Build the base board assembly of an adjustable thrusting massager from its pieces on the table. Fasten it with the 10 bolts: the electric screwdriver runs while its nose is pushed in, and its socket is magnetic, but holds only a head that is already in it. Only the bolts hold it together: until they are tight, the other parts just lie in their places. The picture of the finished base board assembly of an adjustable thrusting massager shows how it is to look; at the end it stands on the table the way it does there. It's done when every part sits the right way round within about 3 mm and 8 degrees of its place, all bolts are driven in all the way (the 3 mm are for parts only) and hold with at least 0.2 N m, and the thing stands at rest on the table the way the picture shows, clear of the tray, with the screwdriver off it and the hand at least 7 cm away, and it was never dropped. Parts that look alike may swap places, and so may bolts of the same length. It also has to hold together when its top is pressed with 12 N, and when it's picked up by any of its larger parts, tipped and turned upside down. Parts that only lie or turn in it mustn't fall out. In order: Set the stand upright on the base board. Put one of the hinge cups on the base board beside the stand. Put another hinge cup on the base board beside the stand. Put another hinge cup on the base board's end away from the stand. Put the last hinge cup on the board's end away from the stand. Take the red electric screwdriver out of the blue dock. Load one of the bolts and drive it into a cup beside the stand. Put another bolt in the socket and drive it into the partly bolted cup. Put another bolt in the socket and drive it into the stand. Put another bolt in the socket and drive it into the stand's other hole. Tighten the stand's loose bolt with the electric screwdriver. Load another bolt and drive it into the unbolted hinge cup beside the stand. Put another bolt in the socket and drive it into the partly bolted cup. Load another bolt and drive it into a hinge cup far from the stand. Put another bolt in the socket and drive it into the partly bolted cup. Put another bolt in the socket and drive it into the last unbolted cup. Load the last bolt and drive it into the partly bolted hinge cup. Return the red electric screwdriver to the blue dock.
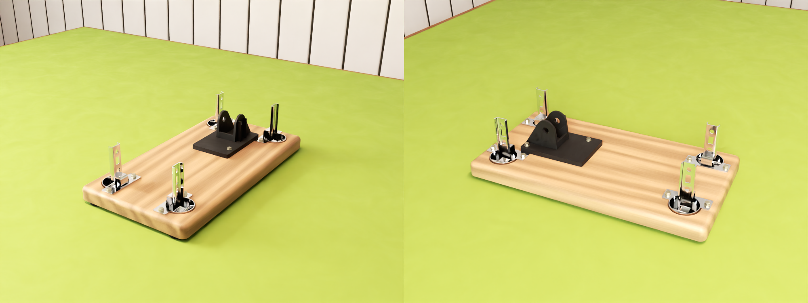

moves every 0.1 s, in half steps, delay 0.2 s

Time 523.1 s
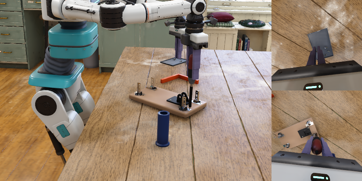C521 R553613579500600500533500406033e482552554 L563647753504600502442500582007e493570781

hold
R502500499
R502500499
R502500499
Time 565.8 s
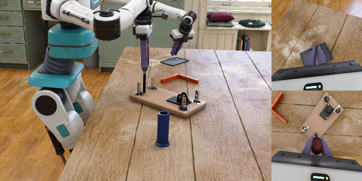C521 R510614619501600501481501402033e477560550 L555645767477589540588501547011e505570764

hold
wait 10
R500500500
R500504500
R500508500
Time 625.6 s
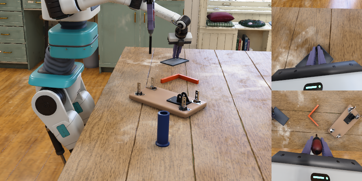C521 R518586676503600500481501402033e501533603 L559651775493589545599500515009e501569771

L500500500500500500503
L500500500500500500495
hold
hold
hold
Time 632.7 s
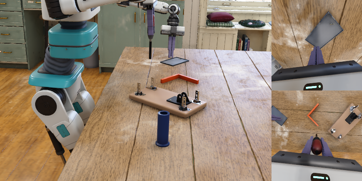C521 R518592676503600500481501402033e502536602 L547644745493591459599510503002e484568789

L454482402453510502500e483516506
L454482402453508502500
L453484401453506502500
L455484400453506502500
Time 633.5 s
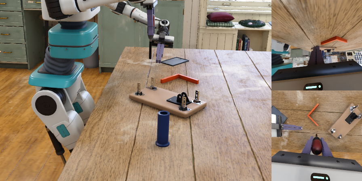C521 R518592676503600500481501402033e502536602 L527637701483542411599507485002e476580790

L462482417462502497500e496546476
L470486431475502498500
L480492445485502500500
L488498464
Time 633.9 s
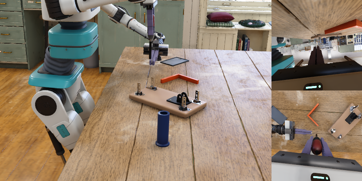C521 R518592676503600500481501402033e502536602 L518633682481513403598501481002e474591785

L494500479
L497502490
hold
L500500500
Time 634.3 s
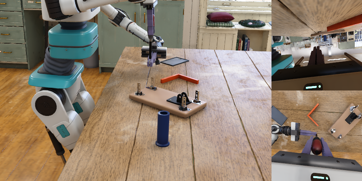C521 R518592676503600500481501402033e502536602 L516632675481509402598500481002e475595782

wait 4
L500500500500500500509
hold
hold
hold
L500500500500500500509
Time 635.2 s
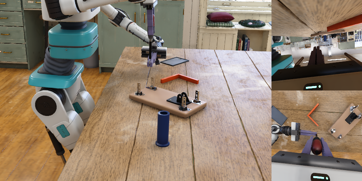C521 R518592676503600500481501402033e502536602 L516632675481509402598500481002e475595782

hold
L500500500500500500509
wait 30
R500500500
R499506498
R497512497
R498512499
R500510500
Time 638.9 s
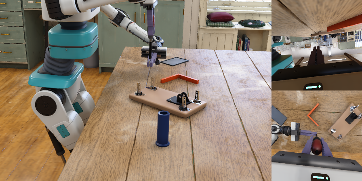C521 R518593676503600500481501402033e502536602 L516632675481509402598500481003e475595782

R500508500
R498506501 L500500500498500501500
R498506501 L500498500492500500500
L500496500488498501509
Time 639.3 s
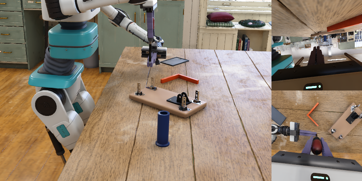C521 R518596676503600500481501402033e502538601 L516633675481509402598500481003e475595782

R500502500
R501500502
R499500502
hold
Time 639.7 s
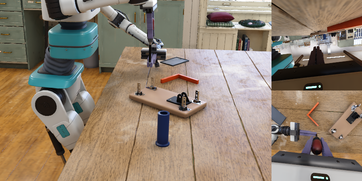C521 R518596676503600500481501402033e502538601 L516633675481504402598500481003e474597781

R501500502
R502502501
R502508501
R502512499
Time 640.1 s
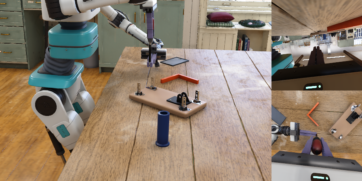C521 R518596676503600500481500402033e502538602 L516632675481504402598500481003e474597781

R501510498
R501510498
R501510498
hold
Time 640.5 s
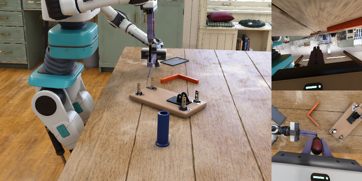C521 R518597676502600500482501402033e502539602 L516633675482505402598500481003e474597781

R502506499
R502502499
R502498499
R499494498 L500494500498502501509
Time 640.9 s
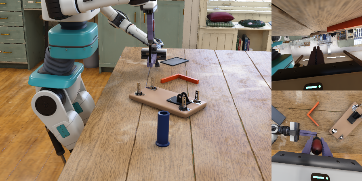C521 R518598676502600500482501402033e502539602 L516633675481504402598500481003e474597781

R499494498
R499496498
hold
R499498498
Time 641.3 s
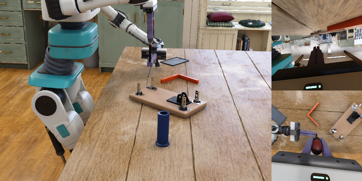C521 R518596676503600500481501402033e502538602 L516632675481504402598500481003e474597781

hold
hold
hold
hold
hold
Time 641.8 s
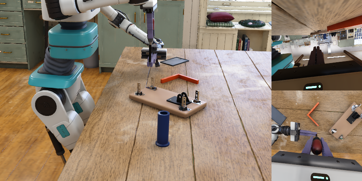C521 R518596676503600501481501402033e502538601 L516632675481504402598500481003e474597781

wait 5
R500496500
hold
R500494500
hold
hold
hold
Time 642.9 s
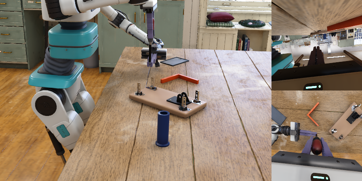C521 R518596676503600500481501402033e502538602 L516632675481503402598500481003e474597781

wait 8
R500500500
R500502500 L500502500500500500514
R500502500
hold
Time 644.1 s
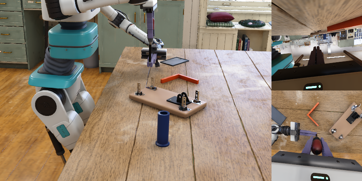C521 R518596676503600500481501402033e502538602 L516632675481504402598500481003e474597781

hold
hold
hold
hold
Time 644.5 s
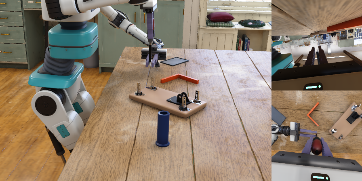C521 R518597676503600500481501402033e502538602 L516632675481504402598500481017e474597781

hold
hold
hold
hold
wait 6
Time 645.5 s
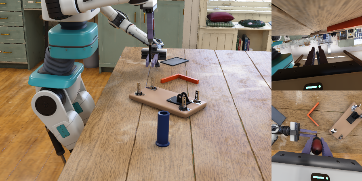C521 R518597676503600500481501402033e502538602 L516632675481504402598500481017e474597781

hold
hold
hold
hold
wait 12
